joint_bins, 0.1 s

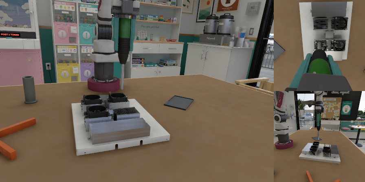R joints 6 15 99 -23 80 -17, 369 -43 248, 0 0 -100, -20 -98 1, 37. Camera 949 -277 298, -85 43 -30, 43 90 5

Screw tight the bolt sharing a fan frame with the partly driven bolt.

128 129 130 129 125 129 87
